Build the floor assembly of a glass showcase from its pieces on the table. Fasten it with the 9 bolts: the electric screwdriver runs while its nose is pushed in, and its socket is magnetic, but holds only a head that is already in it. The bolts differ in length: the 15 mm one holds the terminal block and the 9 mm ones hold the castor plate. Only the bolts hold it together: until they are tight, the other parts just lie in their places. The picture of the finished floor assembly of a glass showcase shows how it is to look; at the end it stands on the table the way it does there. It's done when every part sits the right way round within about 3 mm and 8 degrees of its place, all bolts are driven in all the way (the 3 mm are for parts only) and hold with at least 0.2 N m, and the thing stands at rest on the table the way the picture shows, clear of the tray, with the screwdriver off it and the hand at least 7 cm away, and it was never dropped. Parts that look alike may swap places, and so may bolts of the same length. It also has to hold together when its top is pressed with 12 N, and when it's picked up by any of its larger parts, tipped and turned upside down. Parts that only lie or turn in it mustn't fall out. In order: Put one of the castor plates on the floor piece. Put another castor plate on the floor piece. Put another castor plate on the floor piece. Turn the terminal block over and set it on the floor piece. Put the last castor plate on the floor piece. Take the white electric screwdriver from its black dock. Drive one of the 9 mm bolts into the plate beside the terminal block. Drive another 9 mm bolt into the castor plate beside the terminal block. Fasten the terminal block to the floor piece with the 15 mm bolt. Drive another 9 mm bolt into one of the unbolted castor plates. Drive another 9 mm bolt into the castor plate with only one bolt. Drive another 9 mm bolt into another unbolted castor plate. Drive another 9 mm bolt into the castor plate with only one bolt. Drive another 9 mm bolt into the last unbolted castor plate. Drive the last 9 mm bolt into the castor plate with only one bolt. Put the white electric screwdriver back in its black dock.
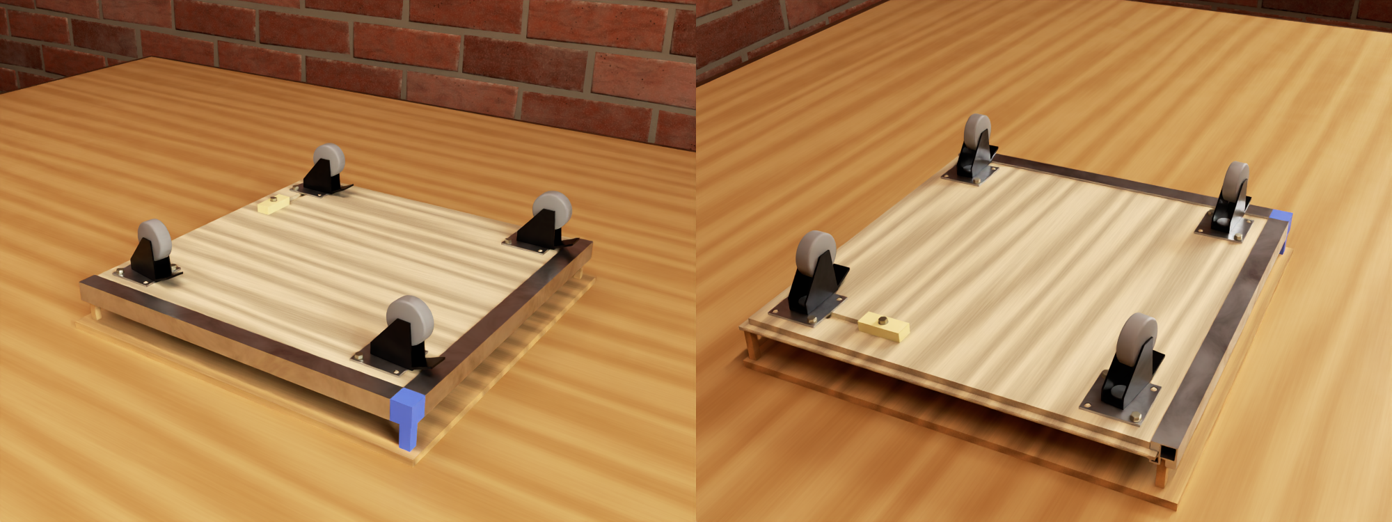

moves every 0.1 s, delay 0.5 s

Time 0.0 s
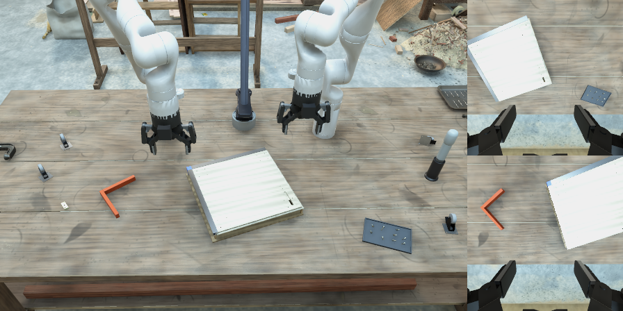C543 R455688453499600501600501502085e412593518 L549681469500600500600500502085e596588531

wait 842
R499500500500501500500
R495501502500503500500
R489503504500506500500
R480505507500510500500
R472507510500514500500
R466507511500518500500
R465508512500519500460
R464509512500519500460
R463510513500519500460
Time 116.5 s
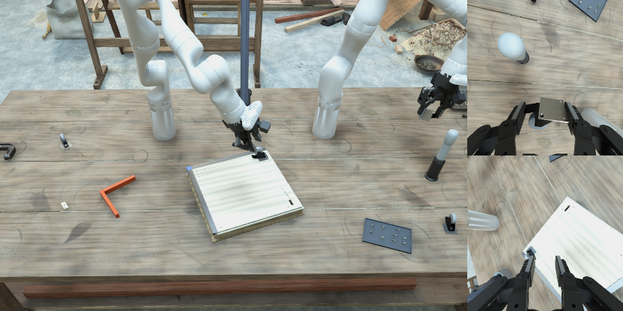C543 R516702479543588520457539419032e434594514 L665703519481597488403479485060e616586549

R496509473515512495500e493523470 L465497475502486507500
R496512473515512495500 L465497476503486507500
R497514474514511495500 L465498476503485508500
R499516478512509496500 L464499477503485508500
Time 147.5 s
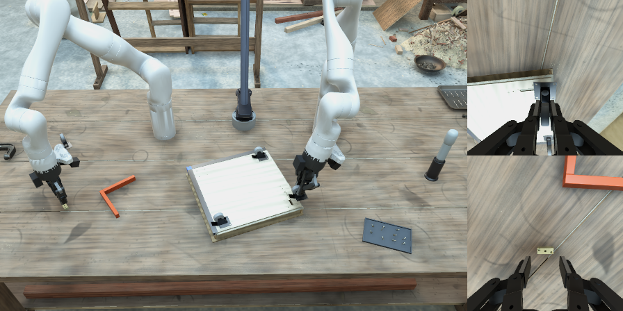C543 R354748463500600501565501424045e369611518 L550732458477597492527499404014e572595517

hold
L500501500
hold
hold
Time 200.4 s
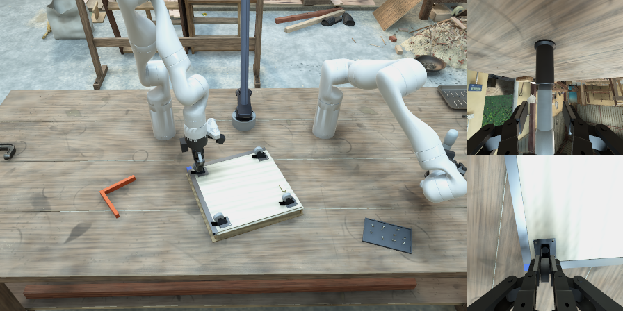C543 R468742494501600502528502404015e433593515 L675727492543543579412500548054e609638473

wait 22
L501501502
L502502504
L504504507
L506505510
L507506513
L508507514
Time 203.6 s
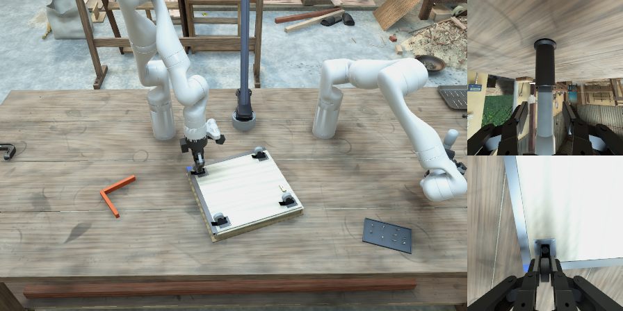C543 R468743494501600501528501404015e433594515 L677729494543543579412500548054e610638473

hold
hold
L500500500500500500460
L500500500500500500460
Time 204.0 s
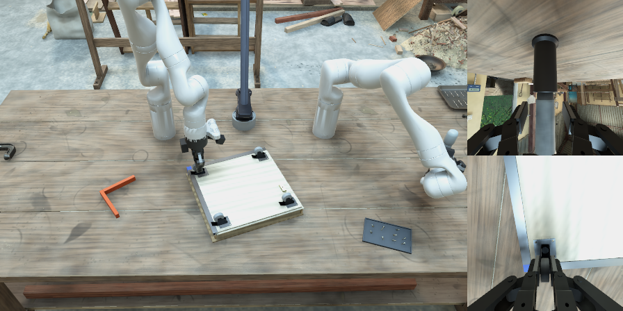C543 R468743494501600501528501404015e433594515 L680731499543543580412500548054e612638474

L500500500500500500460
L500500499500500500460
L500500499500500500470
hold
hold
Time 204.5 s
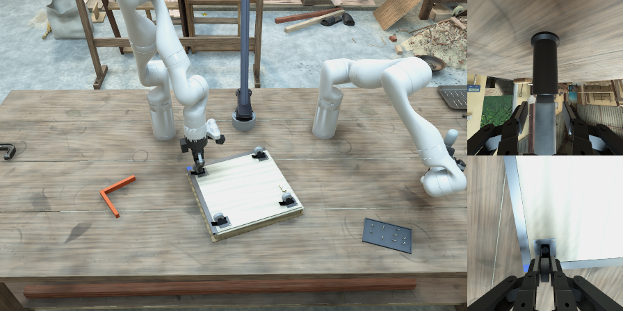C543 R468743494501600501528501404015e433594515 L680732501543543579412500548054e613637474

hold
hold
hold
hold
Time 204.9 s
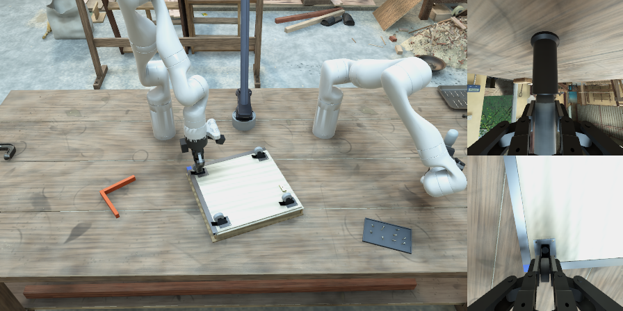C543 R468743494501600501528501404015e433594515 L680732501543543580412500548029e613638474

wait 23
R500501500500500500517
hold
hold
hold
hold
hold
L500499500
L500493500
L500483500
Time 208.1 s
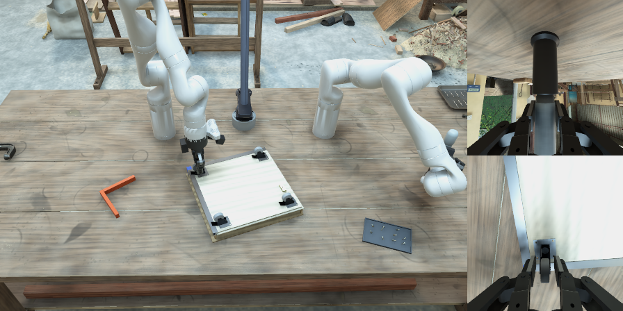C543 R468743494501600501528501404032e434594514 L680732501543543580412500547029e613638474

L500467500
L498458500499499500500
L493457498498498499500
L486463496497496498500
L475473494495493497500
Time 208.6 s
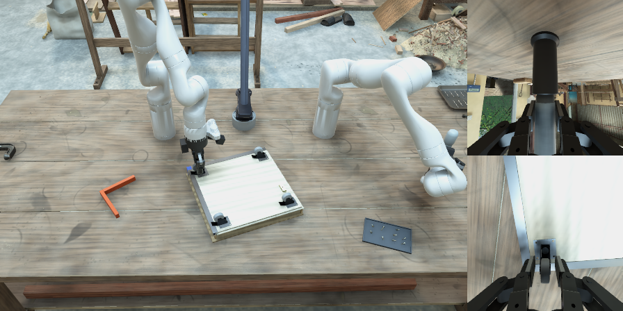C543 R468743494501600501528501404032e434594515 L680731501543543580412500548029e613637474

R500498500 L462483489492490498500
R500492500 L455489487490488496500
R501483500 L452495490490485495500
R502470500500501500500 L450496488490484495500
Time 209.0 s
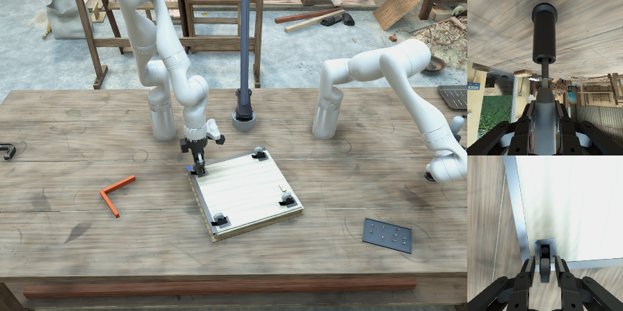C543 R468743494501600501528501404032e434594515 L679716500542545579412501547029e610626480

R504458499500502499500 L450496488490484495500
R509451497500504497500 L449497489490483496500
R515449496501505495500 L448497489491483496500
R521450495502507494500 L449497489492483496500
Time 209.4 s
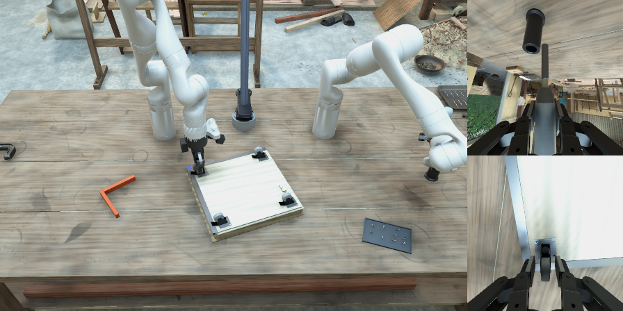C543 R468742494501600501528501404032e433593516 L666708497535551579407510534029e604619485

R525451494502510493500 L448497489492483496500e481493506
R529454493502511491500 L448495490493482496500
R532455492502512490526 L448495490493482496500
R534456491503512490500 L448496490494482496500
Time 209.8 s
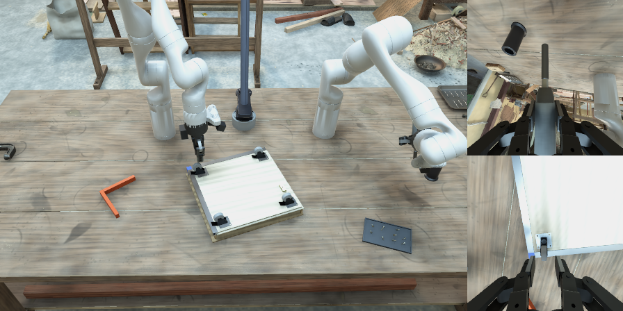C543 R470726494503600500525500403032e427587530 L645707493521560577403521511029e598615488

R535457490503513489500 L448497491494481497500
R537461490504513489500 L448497491495481497500
R538464490505513488500 L448496491495481498500
R540468490506513488500 L447496491496481498500
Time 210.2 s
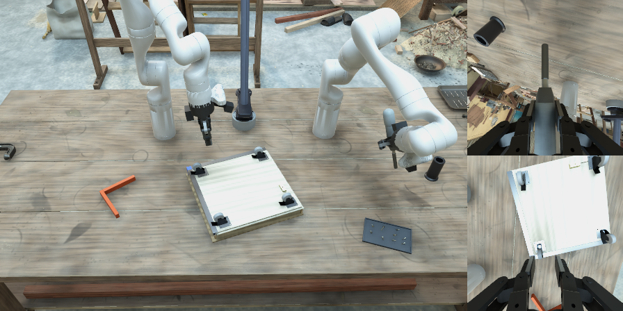C543 R480705491513599500512499401032e424584542 L623705489507568573405527485029e590611491

R539473490506514488500 L447495491496481498500
R539478490506513488500 L447496492497480499500
R538483490506513488500 L448496493498480499500
R538488490507512488500 L448495493498481499500
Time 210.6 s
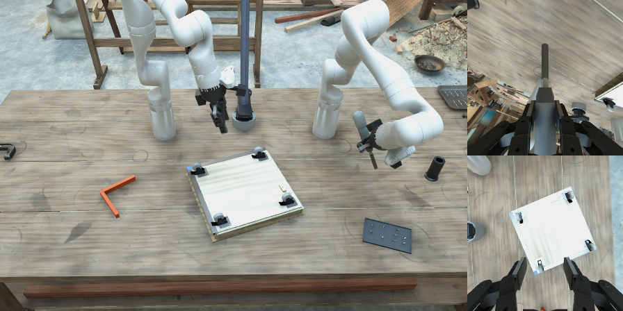C543 R494687487528596500494501400058e425584545 L602704485493575566414529458029e584608496

R537493490506511488500 L448495493498481499500
R533500492505510490500 L450495494499481500500e485493515
R529506496504508492500 L456496495499483501500
R523512497503505495500 L467497496499488501500
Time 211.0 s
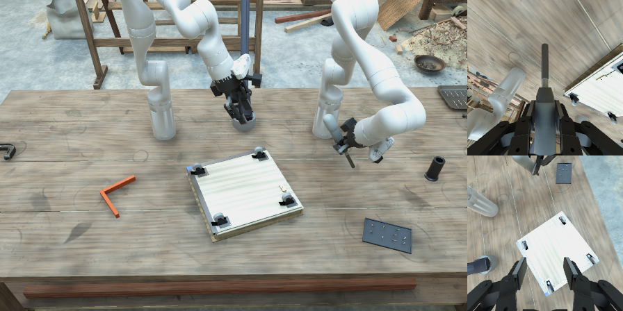C543 R510675483543590500476511403058e425585541 L580702482479579558430529435029e578604502

R517514499502502497500 L480498497500492501500
R510512499 L491499498
R506507500
hold
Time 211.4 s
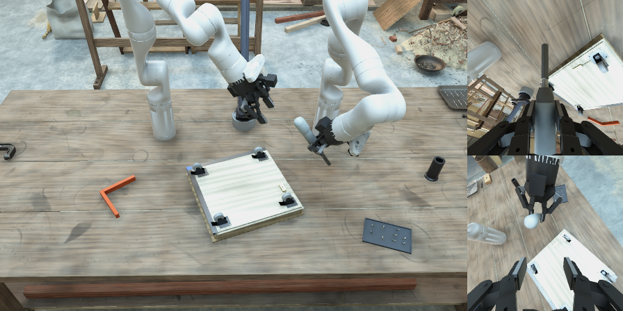C543 R526672479556583500464524410058e427586534 L559701479466580549450529418029e572601508

hold
hold
R500500500 L500499500
hold
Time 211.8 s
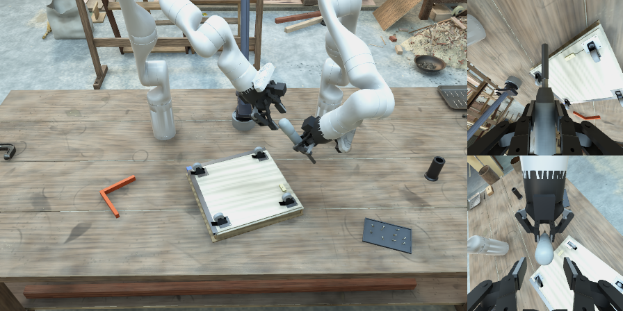C543 R533677478560580500461529413058e429588528 L549700478460580544461528413029e569600511

hold
hold
hold
hold
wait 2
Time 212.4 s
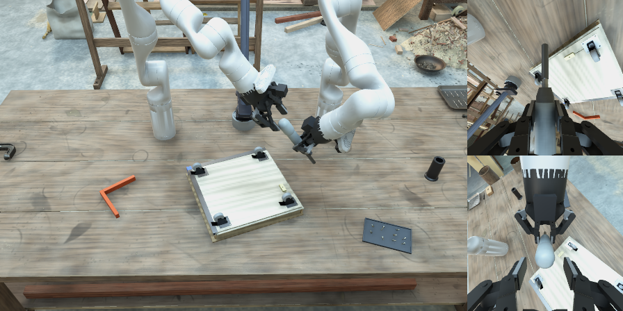C543 R534678478560580500461529412058e429588528 L549700478459580544461528412029e569600511

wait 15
R500501500
R501502500
R503505500
R506508500
R508510500
R509510500
R508510501
R508509500
R506507501
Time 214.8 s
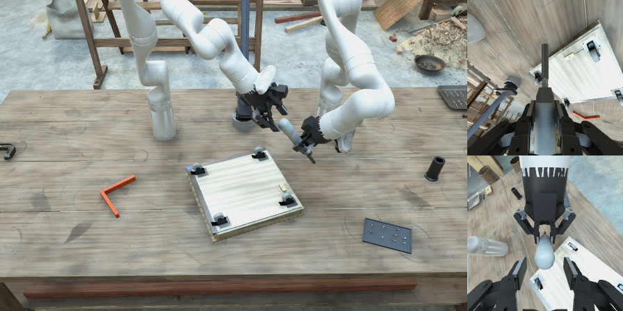C543 R535678478560580500461529412058e429588527 L549700478459580544461528412029e569600511

R504505499
hold
hold
hold
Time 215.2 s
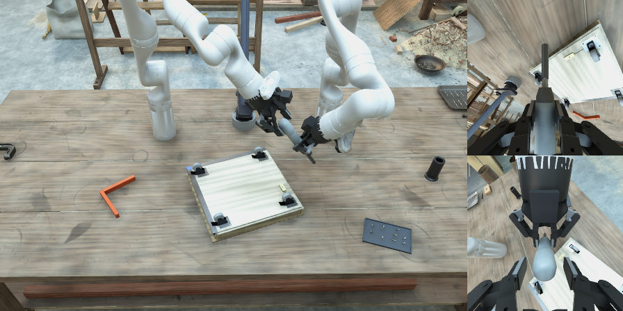C543 R538683478560580500461529413058e432590524 L549700478459580544461528412029e569600511

R500500500500500500460
R500500500500500500460
R500500500500500500460
R500500500500500500460
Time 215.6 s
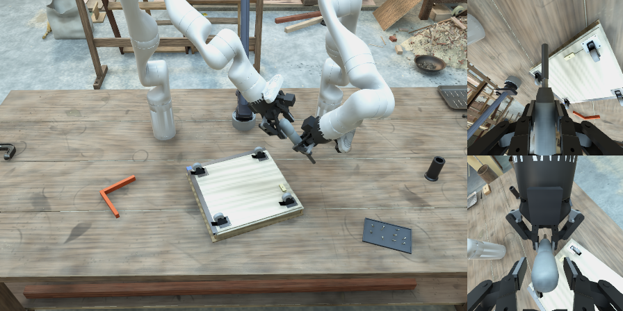C543 R540685478560580500461529412058e433590522 L549700478459580544461528412029e569600511

R500500500500500500490
R500500500500500500490
R500500500500500500490
hold
hold
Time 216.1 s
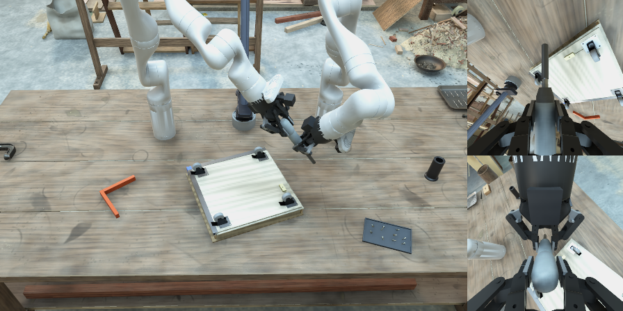C543 R540685478560580500462529412034e433590522 L549700478459580544461528412029e569600511

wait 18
L500500500500500500525
hold
hold
hold
hold
L502497498
L504493495
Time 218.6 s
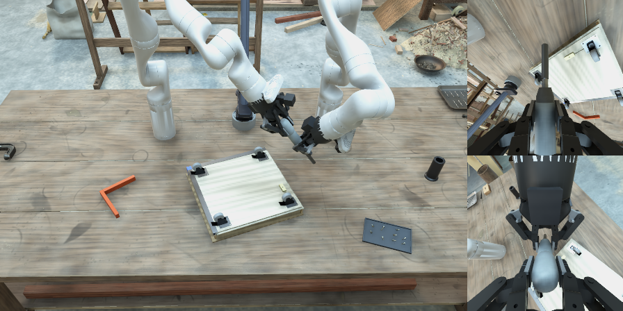C543 R540685478560580500461529412034e433590522 L549700478459580544461528412033e569600511

L508487491499500500500
L512484488498502500500
L518487485495504500500
L522494484493506500500
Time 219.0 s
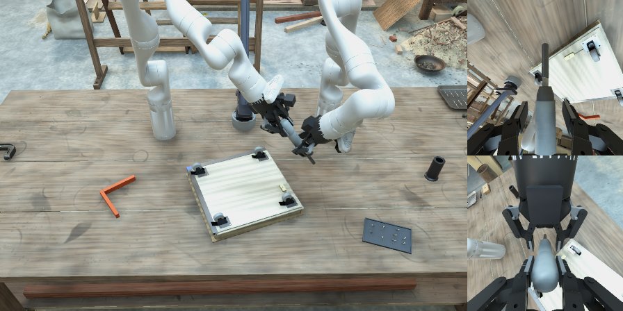C543 R540685478560580500461529412034e433590522 L549700478459580544461528412054e569600511

L525504484489508499500
L527512483487510499460
L529517483486511499460
L529519483485512498460
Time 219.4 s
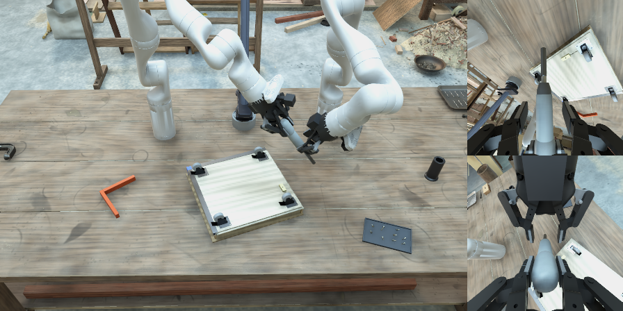C543 R540685478560580500461529412034e433590522 L553694474460581543459526412054e571599511

L529520483485513498475
L529521483485513497500
L530522483486513496500
L529522483486513496500
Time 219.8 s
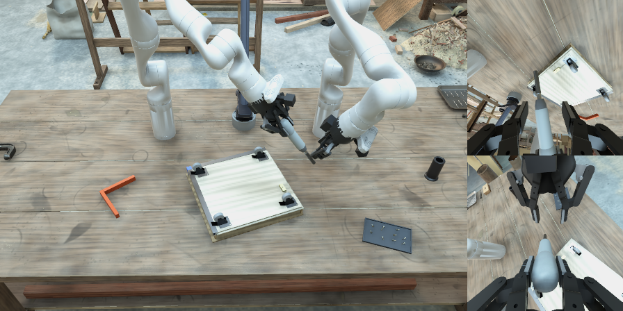C543 R540685478560580500461529412034e433590522 L564697467465587534449513415045e575599511

L530524482486513495500
L530525483486513495500
L529526482487514494500
L530527482487513494500e503502495
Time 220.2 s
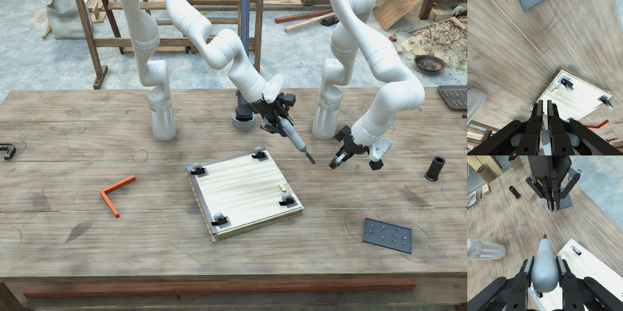C543 R540685478560580500461529412034e433590522 L576705459473594521434497425007e578598511

L528529482488514493500
L530530483488513493500
L529531483488513493500
L529530483488513492500
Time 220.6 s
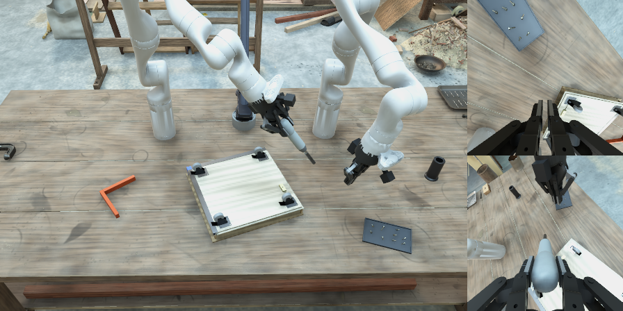C543 R540685478560580500461529412034e433590522 L588716452481598507420489441007e581598510

L527531484490513491500
L526531485491512492500
L523529486492511493500
L519525488493509494500
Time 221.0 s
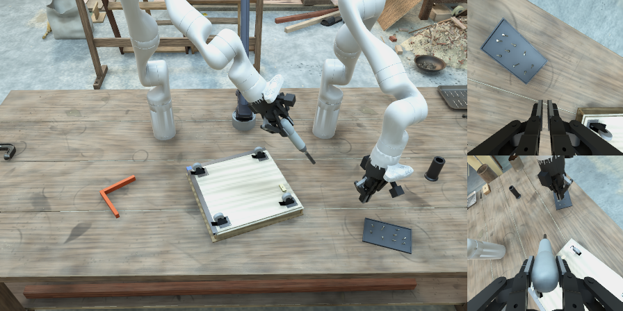C543 R540685478560580500461529412034e433590522 L600728444490599494409488460007e583600506

L512519492495506495500
L507514496497503497500
L503508498498501499500
L500505500
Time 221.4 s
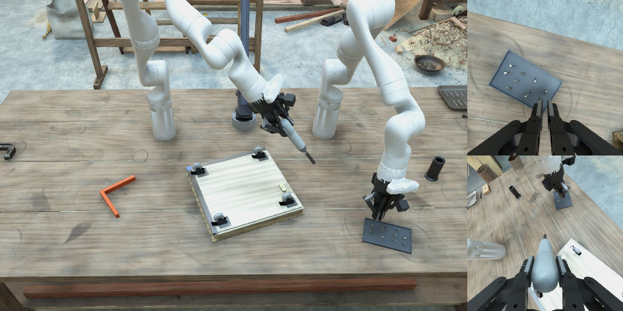C543 R540685478560580500461529412034e433590522 L611741438499598482402495479007e588604501

hold
hold
hold
hold
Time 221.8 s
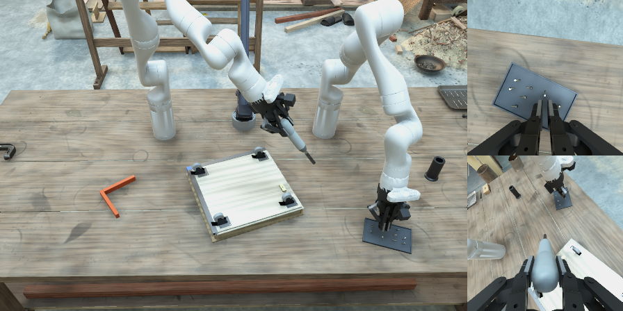C543 R540685478560580500461529412034e433590522 L616748434503597476401500487007e593607496

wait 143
L501502498
L501503496
L501505494
L501506492
L501507490
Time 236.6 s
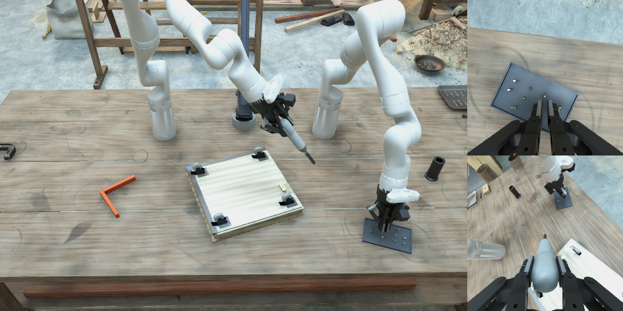C543 R540685478560580500461529412034e433590522 L616749435503597475401499487007e594608496

L501507490
L501507492
L501508495
L501505497
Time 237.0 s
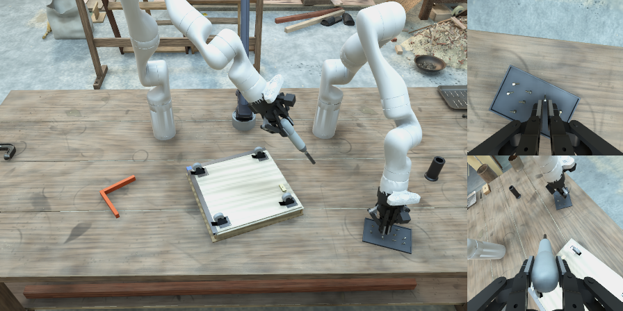C543 R540685478560580500461529412034e433590522 L616750433503597475401499487007e594609495

L500505500
L499503501
L500502500
hold
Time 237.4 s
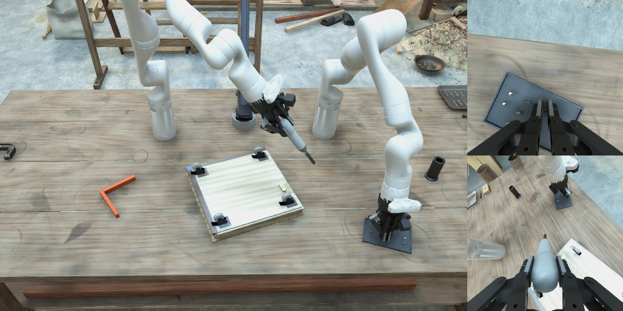C543 R540685478560580500461529412034e433590522 L617753429503597475401499487007e594612491

hold
hold
hold
hold
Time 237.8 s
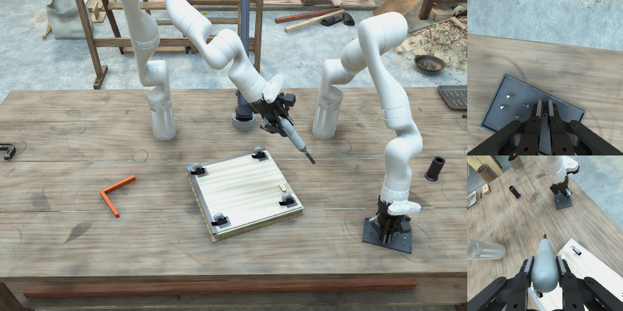C543 R540685478560580500461529412034e433590522 L617755429503597475401499487007e595613490

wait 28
L500501500500500500495
hold
hold
L500501500500500500494
hold
hold
L500500500
L500497500
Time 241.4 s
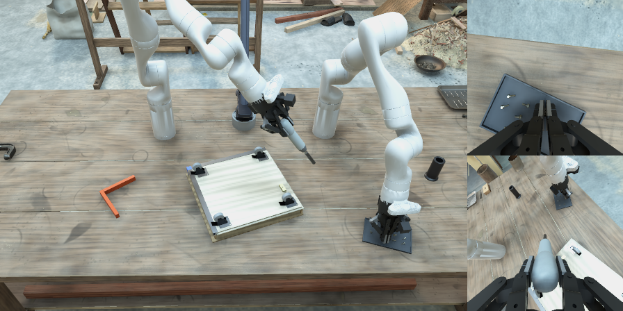C543 R540685478560580500461529412034e433590522 L617755429503597475401499487002e595613490

R501498500500501500500 L500493500
R502497499501501501500 L499487500500499501500
R503495498501501502500 L496483501500497502500
R503495496501502502500 L492482503501494505500
R504494497501502502500 L488484505501491508500
R505493496501503503500 L486487507502488511500
R505493496501502503500 L483488507503486513500
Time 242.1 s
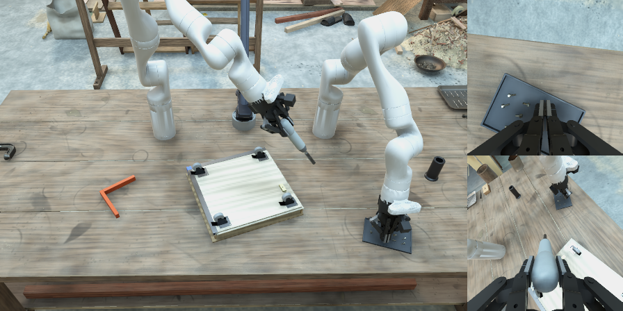C543 R540685478560580500461529413034e433590522 L617754429503597475401499487002e595613490

R505493496501503503500 L481489508504486514500
R505494495501503503500 L481490508504486514500
R506494496501503503500 L482490508504485514500
R505495495501503504500 L481492509505485514500
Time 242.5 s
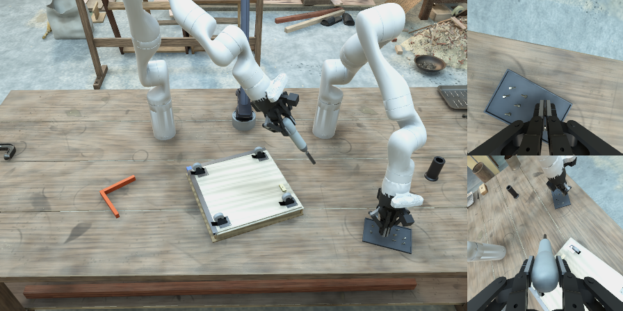C543 R541683477557582500458529414034e436591522 L614747430498597476402493479002e594609494

R506495495501503503500 L480493509506486513500
R507495495501503503500 L481493508507486513500e501501499
R507496495501503504500 L481494508508486513500
R506497495501503504500 L481495508508486513500
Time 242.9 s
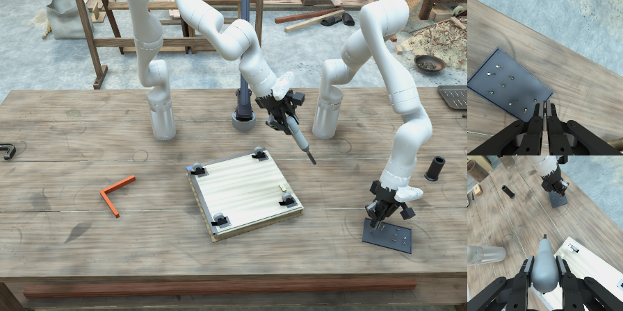C543 R543681475553585500453529416034e440591521 L607742433485597479412477459002e597606497

R506497495501503504500 L482496509509486512500
R506496495501504503500 L482496509509486512500
R507498496501504504500 L481497509510487512500
R507498496501503504500 L481497508510487513500
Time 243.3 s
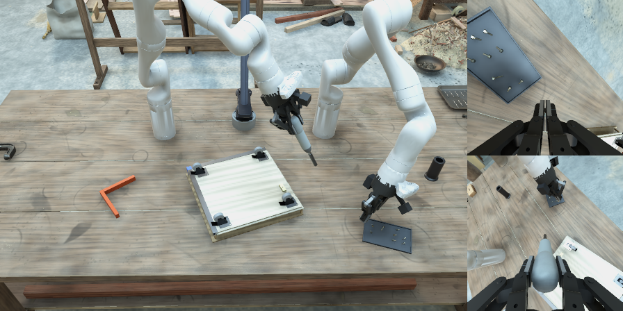C543 R546679473548588499448528419034e445593519 L599739437471594482428466439002e598606498

R507498495501503503500 L481498508510487512500
R506500495501503503500 L482498509511488512500
R507501496501503504500 L481499509512488512500
R507500496501503504500 L482500509512488511500
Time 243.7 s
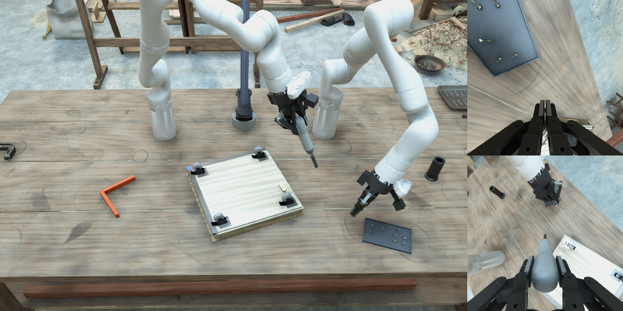C543 R548678471543590498443526422034e451595517 L591737440458590486449464422002e600607497

R506500495501503503500 L481501509512489511500
R506501496501503503500 L481501509513489511500
R505502496500503503500 L483501508514490511500
R504501497500502502500 L484501507513491510500
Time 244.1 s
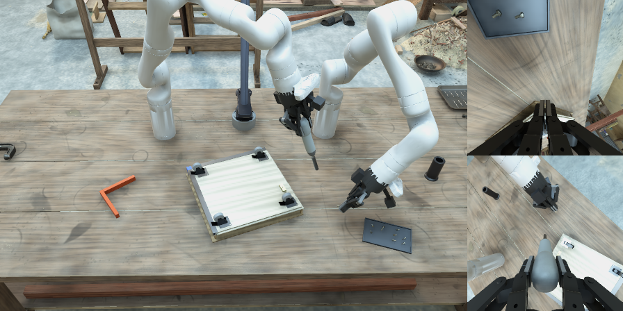C543 R551678469537593498438524425034e456598515 L583736444446583490470470409002e602609495

R503500498500501501500 L488502506510493507500
L491501504506496505500
R501500500
R500499499 L499500500501499501500
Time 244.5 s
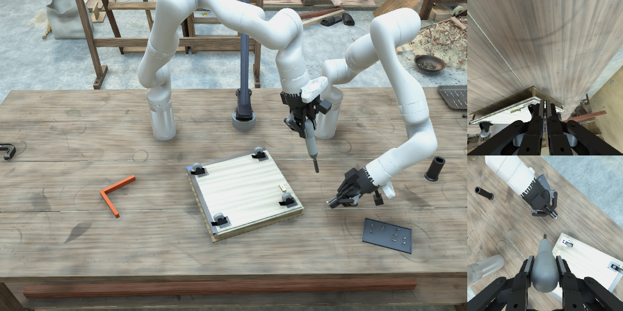C543 R553679467532595498433521429034e463602512 L575736448434575495490485402002e604612491

hold
L500500500
hold
hold
